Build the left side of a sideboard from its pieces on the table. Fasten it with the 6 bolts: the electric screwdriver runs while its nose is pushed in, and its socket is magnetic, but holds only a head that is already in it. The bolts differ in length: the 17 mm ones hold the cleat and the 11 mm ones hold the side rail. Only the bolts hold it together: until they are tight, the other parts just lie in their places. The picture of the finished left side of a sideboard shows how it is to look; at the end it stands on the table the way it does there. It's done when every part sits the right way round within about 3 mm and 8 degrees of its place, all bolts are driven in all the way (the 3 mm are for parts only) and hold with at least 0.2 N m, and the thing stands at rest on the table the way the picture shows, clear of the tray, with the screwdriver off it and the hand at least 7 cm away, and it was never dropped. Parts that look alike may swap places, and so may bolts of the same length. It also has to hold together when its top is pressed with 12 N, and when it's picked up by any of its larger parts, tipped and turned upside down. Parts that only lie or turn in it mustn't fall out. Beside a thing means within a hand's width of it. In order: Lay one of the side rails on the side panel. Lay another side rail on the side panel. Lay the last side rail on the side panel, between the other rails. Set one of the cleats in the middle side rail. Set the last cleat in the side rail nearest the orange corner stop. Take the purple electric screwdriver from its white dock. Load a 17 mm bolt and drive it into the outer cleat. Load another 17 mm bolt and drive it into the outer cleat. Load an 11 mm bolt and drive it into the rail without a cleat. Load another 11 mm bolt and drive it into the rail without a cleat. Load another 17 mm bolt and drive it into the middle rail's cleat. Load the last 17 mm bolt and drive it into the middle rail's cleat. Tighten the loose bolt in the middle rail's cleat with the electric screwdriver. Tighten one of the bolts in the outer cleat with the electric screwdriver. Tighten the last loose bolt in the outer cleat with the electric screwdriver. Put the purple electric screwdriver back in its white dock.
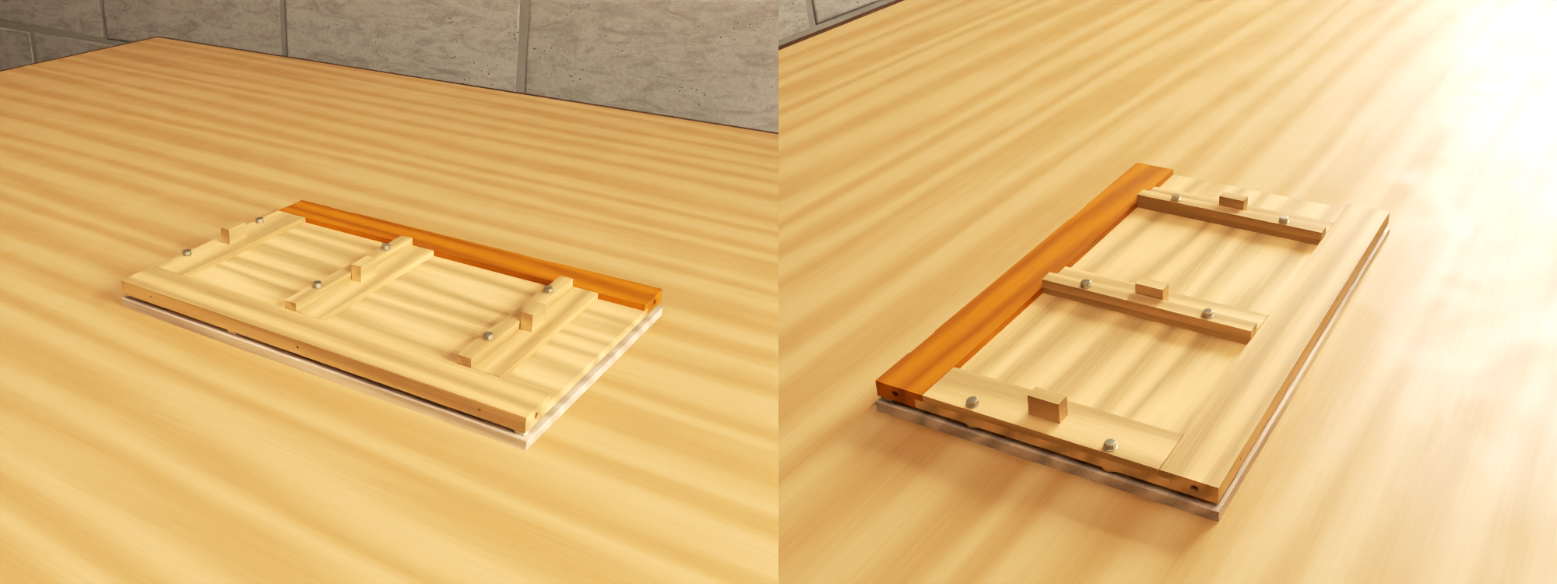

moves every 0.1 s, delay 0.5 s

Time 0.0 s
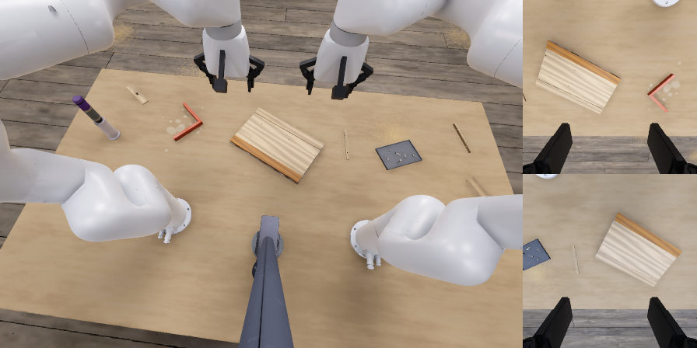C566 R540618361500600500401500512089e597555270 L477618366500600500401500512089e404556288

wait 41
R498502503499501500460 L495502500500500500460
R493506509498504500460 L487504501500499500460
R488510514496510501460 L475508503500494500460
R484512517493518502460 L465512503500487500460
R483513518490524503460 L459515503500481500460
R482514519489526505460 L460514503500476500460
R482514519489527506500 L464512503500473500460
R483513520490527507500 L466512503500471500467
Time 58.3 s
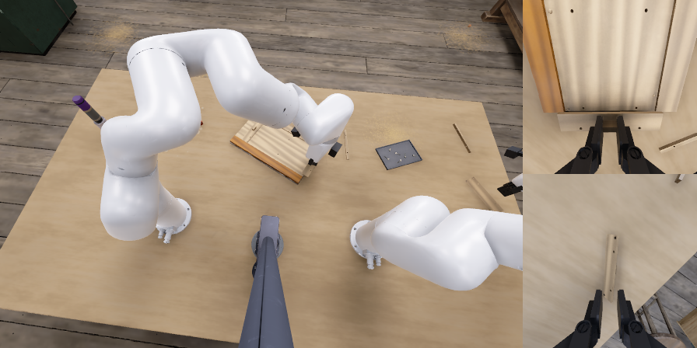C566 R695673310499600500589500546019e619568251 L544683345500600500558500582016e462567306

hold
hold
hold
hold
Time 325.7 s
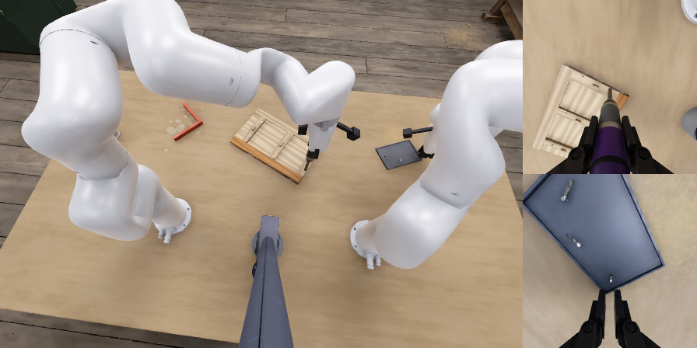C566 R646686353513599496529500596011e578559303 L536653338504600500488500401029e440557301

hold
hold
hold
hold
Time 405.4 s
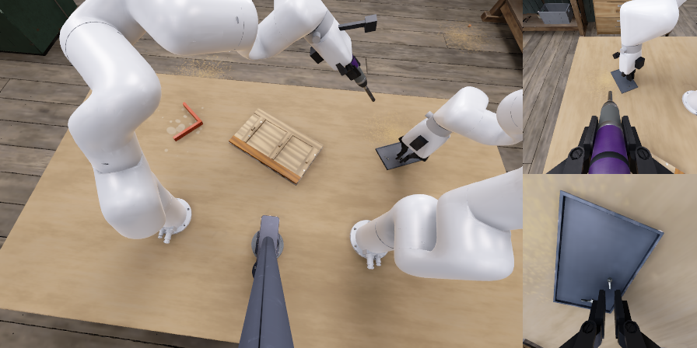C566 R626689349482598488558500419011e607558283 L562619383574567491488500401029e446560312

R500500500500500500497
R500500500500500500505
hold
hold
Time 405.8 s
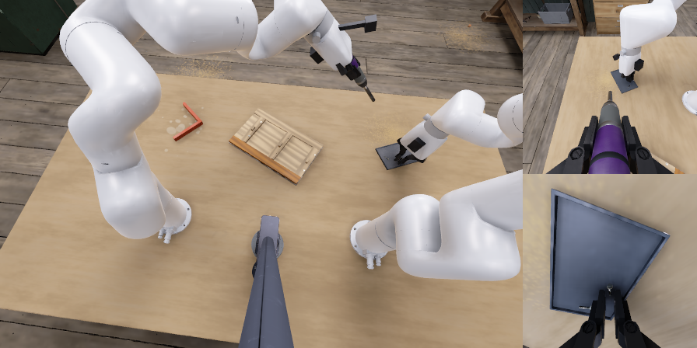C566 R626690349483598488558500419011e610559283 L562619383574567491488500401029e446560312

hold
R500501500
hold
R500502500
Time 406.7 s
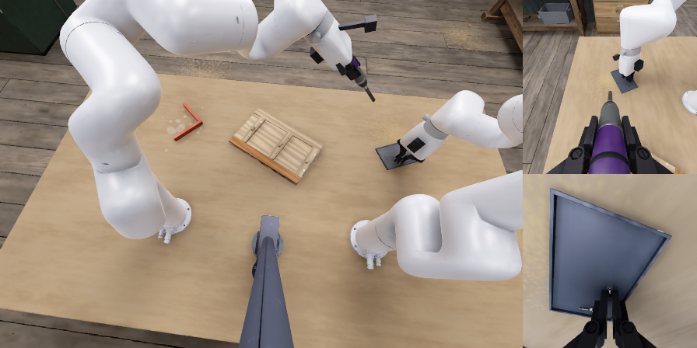C566 R626691349483598488558500419006e610559283 L562619383574567491488500401029e446560312

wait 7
R500500500
R501500500
R502499501
R503499502
R503500503
R503501502
hold
R501501500500501500494
hold
R500501500500500500500
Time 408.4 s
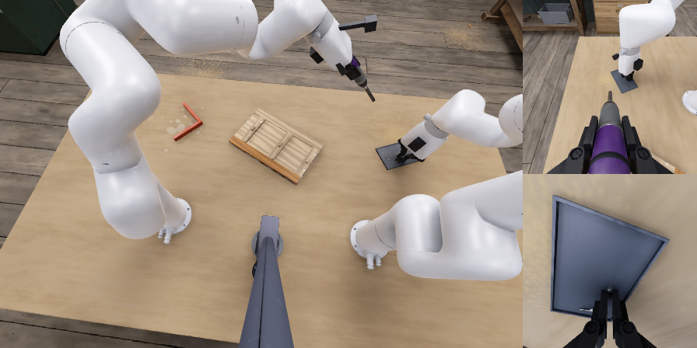C566 R627691350482598488558500419006e611559284 L562619383574567491488500401029e446560312

hold
hold
hold
hold
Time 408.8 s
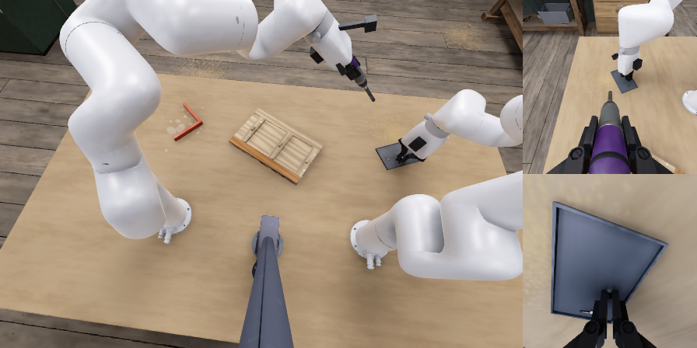C566 R627691350483598488557500418003e612560284 L562619383574567491488500401029e446560312

R500495500500498500500
R500488501500496500500
R500483501500489500500
R499485501500481500500e483494501
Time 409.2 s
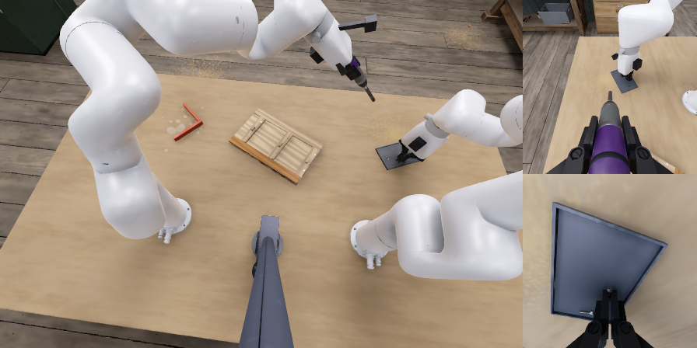C566 R627691350483598488558500418002e612560284 L562619383574567491488500401029e446560312

R499487502500475500500
R497488503500471500500
R497488503499471500500
R496489505499470500500
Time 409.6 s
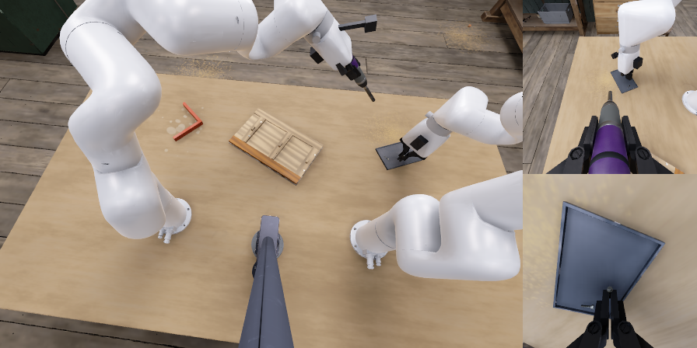C566 R627687350484598487564500423002e608558283 L562619383574567491488500401029e446560312

R496489505500471500500
R495490505500471500500
R495490506500471500500
R495490506500471500500
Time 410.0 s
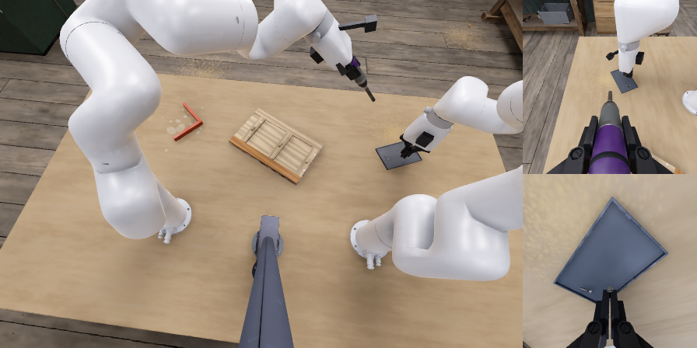C566 R626682351490598482588500453002e603556283 L562619383574567491488500401029e446560312

R495491507501472500500
R494492508503472501500
R494493508506473502500
R494494508508473503500
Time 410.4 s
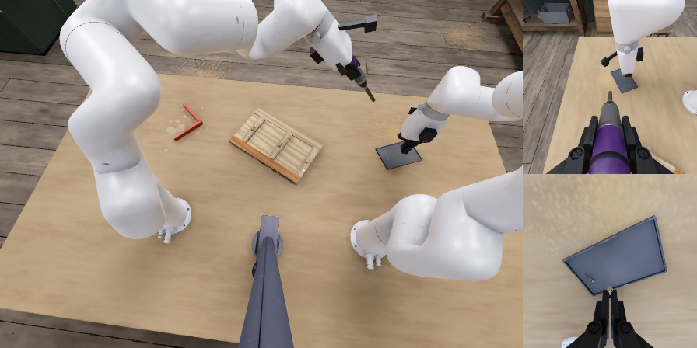C566 R625677354498598480600500494002e602556282 L562619383574567491488500401029e446560312

R494494509510473505500
R493493509510474506500e528514473
R493494509510474508500
R492494509509473508500
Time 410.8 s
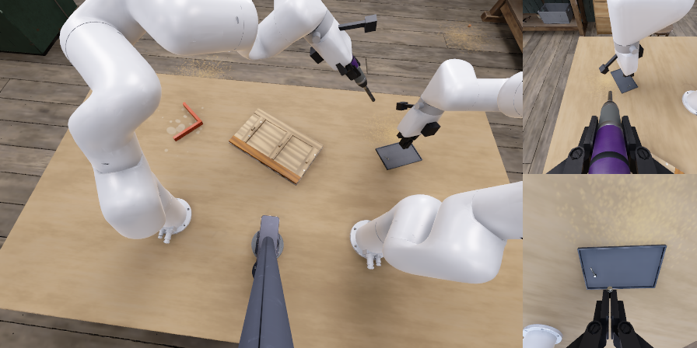C566 R622674357505599485594501533002e607558276 L562619383574567491488500401029e446560312

R492495508508474509500
R492494508507473510500
R493494507506474511500
R492494507505474511500
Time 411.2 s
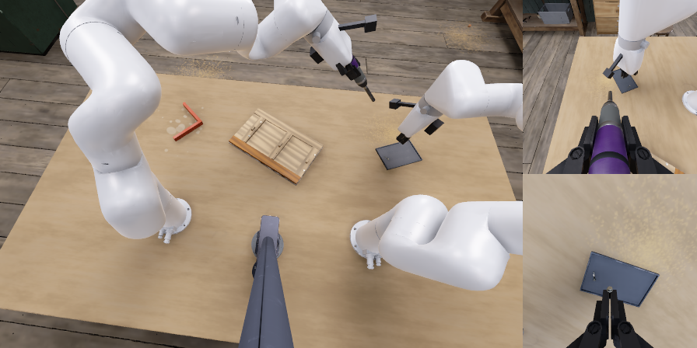C566 R619671360499600500575500566002e618563265 L562619383574567491488500401029e446560312

R491494508504475512500e530527500
R490493509503477513500
R489491511503484516500
R486488513503491520500
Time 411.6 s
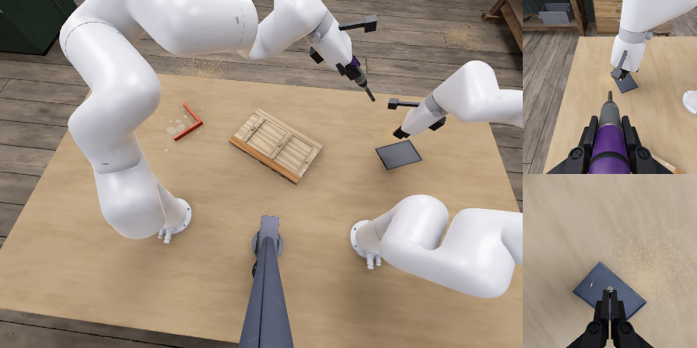C566 R616669364482598508540500591002e629571259 L562619383574567491488500401029e446560312

R485487516503497525500
R483485517503499528500
R482484518503500528500
R482482517503500527500
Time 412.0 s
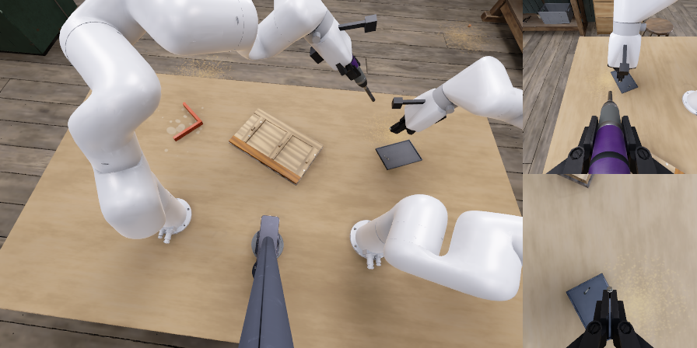C566 R612666367464593505515500599002e640582260 L562619383574567491488500401029e446560312

R484484513503500521500
R487487508502501513500
R490490504
R494492502
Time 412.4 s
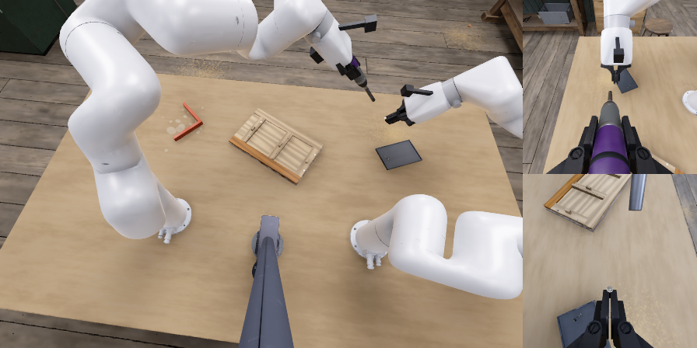C566 R605659374432573508511500599002e651597264 L562619383574567491488500401029e446560312

R497496501500500500500
hold
hold
hold
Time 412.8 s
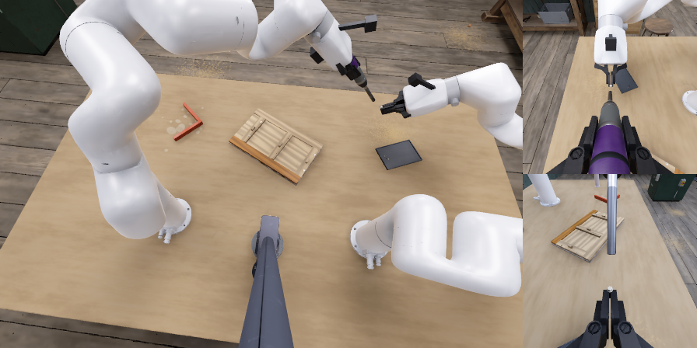C566 R599653378419557510512500599002e654605266 L562619383574567491488500401029e446560312

hold
hold
hold
hold
hold
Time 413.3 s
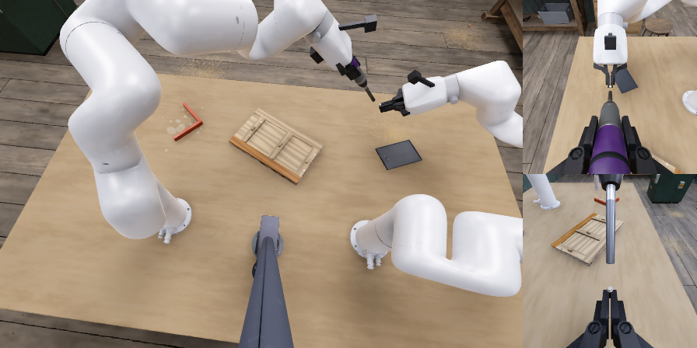C566 R599653378419557510512500599002e654605266 L562619383574567491488500401029e446560312

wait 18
L504501500
L509504499
L512507498
L510506499
L507504500
L506503499
L504504499
L503503499
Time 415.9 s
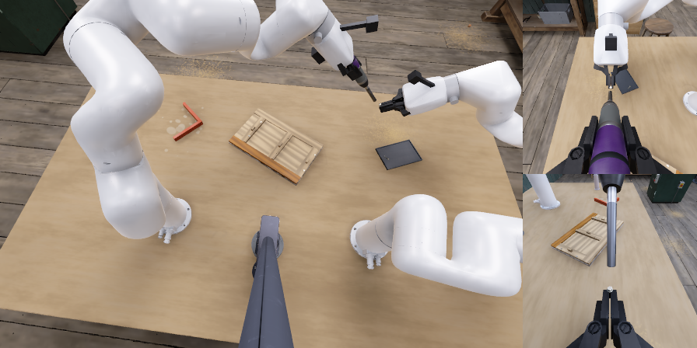C566 R599653378419557510512500599002e654605266 L565620383574567491488500401029e449561313

L502501499
L502502498
L503503498
R500499500 L503502499
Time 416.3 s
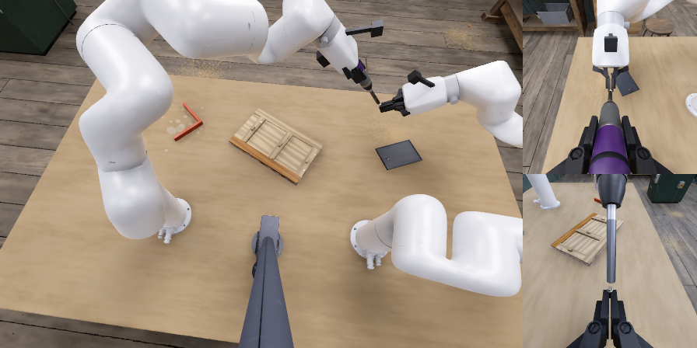C566 R599653378419557510512500599002e654605266 L568622382574567491488500401029e451563314

R499498500 L502501499
R499498500 L502500499
R499498500500499496500 L502500499
R500497500499499491500 L503500499
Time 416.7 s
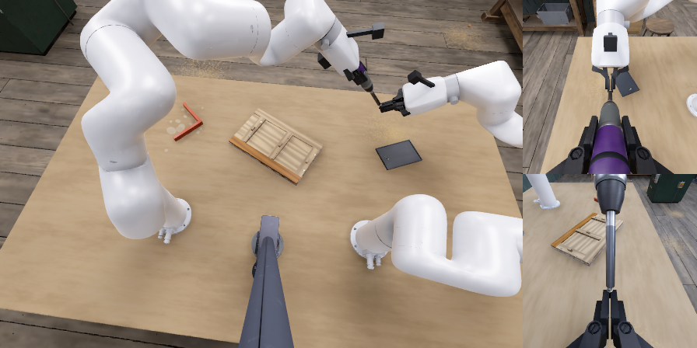C566 R599653378419557510512500599002e654605266 L569623382574567491488500401029e451563314

R500496500499500487500
R499497499499500486500
R499496499498500487500
R499496499498500487500
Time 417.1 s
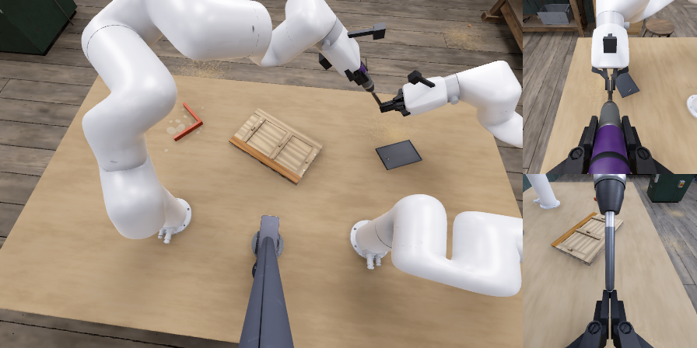C566 R599653378420559509512500599002e654604266 L569623382574567491488500401029e451563314

R499497500498500487500
R499497500499499486500
R499497500499499487500
R499496500499500487500
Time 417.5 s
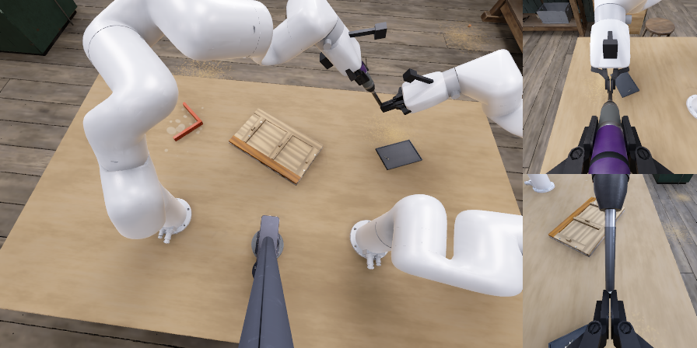C566 R600652378431572508512500599002e650594267 L570622382574567491488500401029e452563314

R499497500499500491500
hold
hold
hold
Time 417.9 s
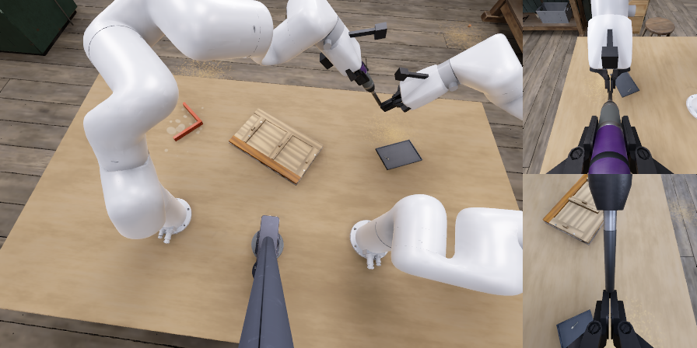C566 R600651378446584506511500599002e644585268 L570622382574567491488500401029e452563314

hold
hold
hold
hold
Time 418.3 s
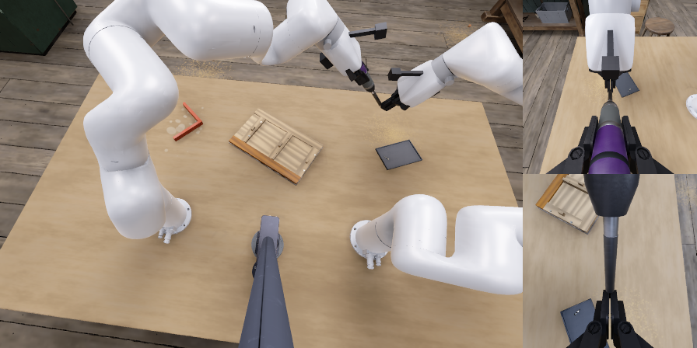C566 R600650378455589505511500599002e642581269 L570622382574567491488500401029e452563314

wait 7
L501500499
L502502498
L502503497
L503503497
L503503497
L503503498
L503503498
L503504498
L504503497
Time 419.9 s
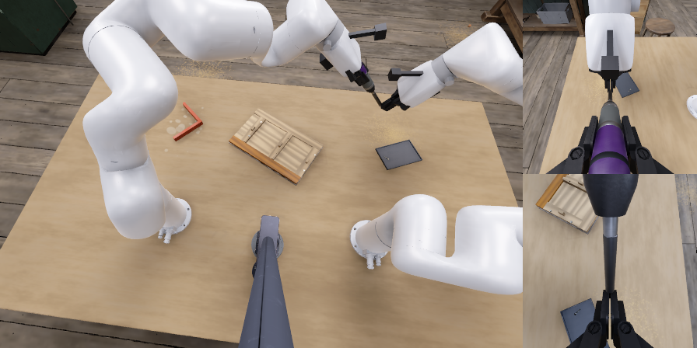C566 R600651378455589505511500599002e642581269 L570623381574567491488500401029e451563314

hold
L504503497
L503504497
hold
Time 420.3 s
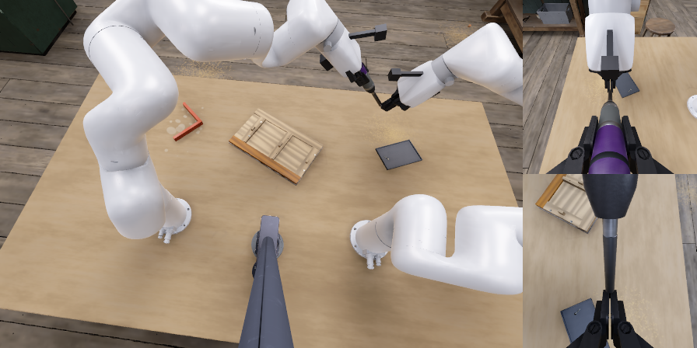C566 R600651378455589505512500599002e641581269 L570623381574567491488500401029e452563314

hold
L502501498
L500499499
L499498500
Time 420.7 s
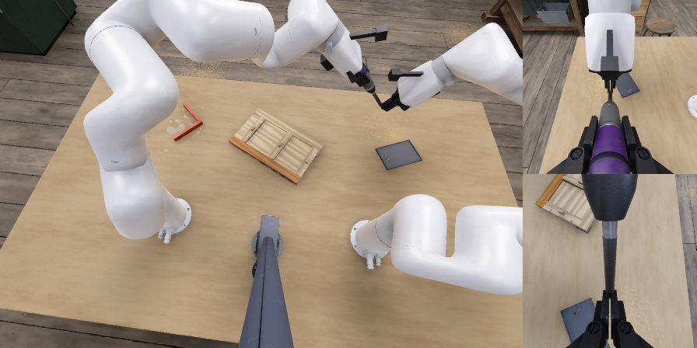C566 R600651378455589505512500599002e641581269 L570623381574567492488501401029e452563314

L499498500
L499498500
hold
hold
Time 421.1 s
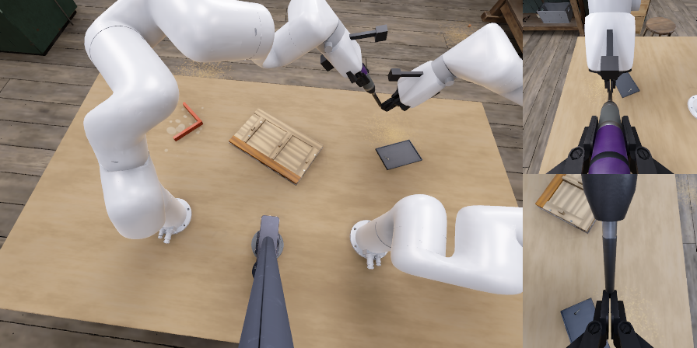C566 R600651378455589505512500599002e641581269 L570623381574567492488500401029e452563314

L501499500
hold
hold
hold
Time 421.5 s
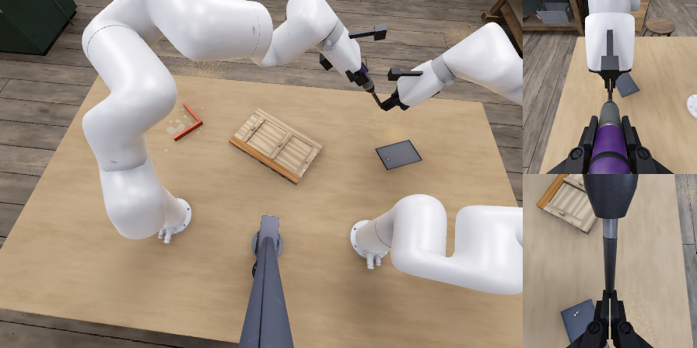C566 R599650378455589505511500599002e642581269 L569622382574567491488500401029e451563314

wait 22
L500499500
L499499500
hold
R500501500500500500514
R500501500500500500505
hold
hold
R502497500e502502500 L497497502
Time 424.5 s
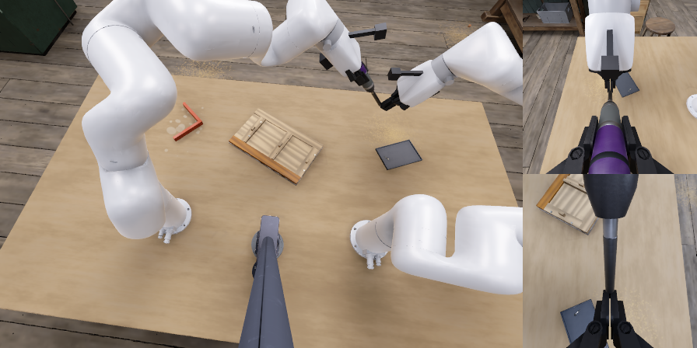C566 R599650378455589505511500599002e642581269 L569622381574567492488500401029e451563314

R505490500 L491492502
R501485500500499501500 L480488501500500500500
R482489500500497503500 L465490495500500503500
R463500499500494505500 L457497489501500507500
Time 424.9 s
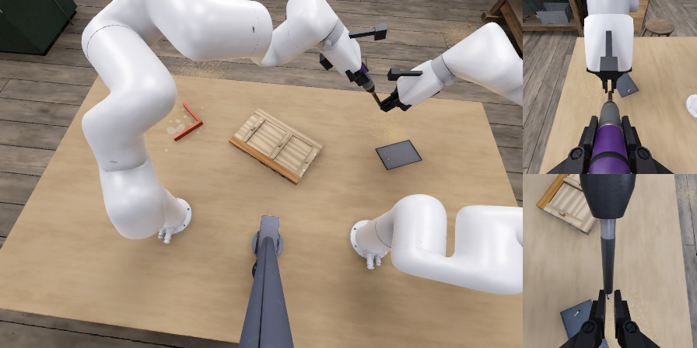C566 R599650378455589505511500599011e642581269 L569622381574567491488500401029e451563314

R451511499500490508500 L456504484501500513500
R453519500500489511495 L460508483502500517500
R451523499500488512500 L461512481502500519500
R454521499500489511500e513522530 L464512480502500519500
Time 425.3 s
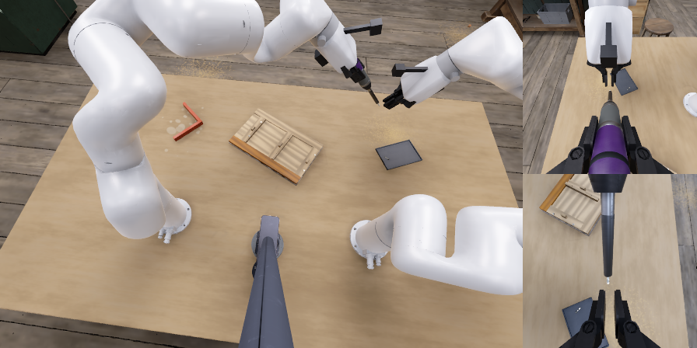C566 R598646378453588505510500600011e642582269 L562619381573568491488500401029e445560312

R453521498499488511500 L463512480502500519500
R452521498498488511500 L463513479502501519500
R452520500499489511500 L463513480502501519500
R453522499498489511500 L462514481502500519500
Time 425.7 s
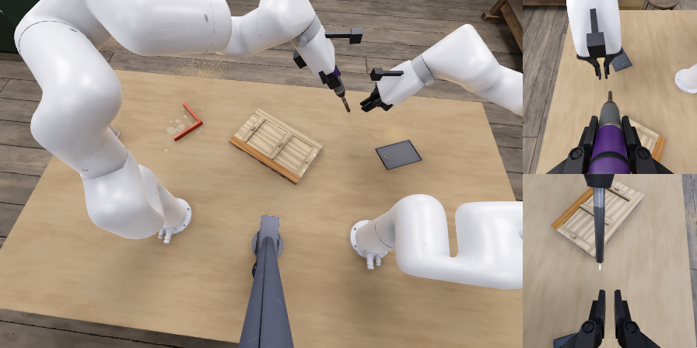C566 R578652378441581496494500600011e646587279 L544622374557582494488501401029e434556306

R452523497497488511500 L461514481502500519500
R455521496497489510500 L463515481501500516500
R461519495498492508500 L468516482501500511500
R468517494499495506500 L474516486
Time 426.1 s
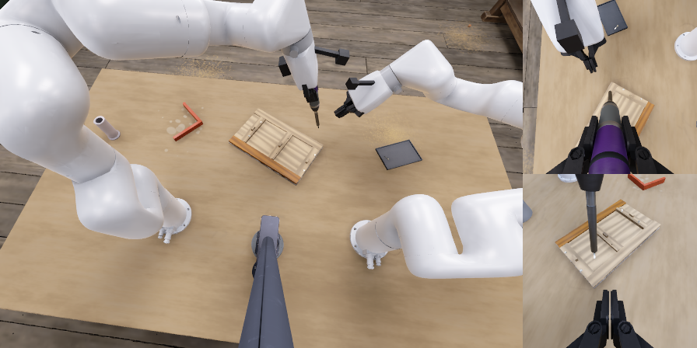C566 R559661377431571484477500597002e649596294 L529628366533594496488501401029e426554302

R478514495499498503500 L483516490500500502500
R487511496 L491514494
R491507497 L497510497
R494505497 L500506499
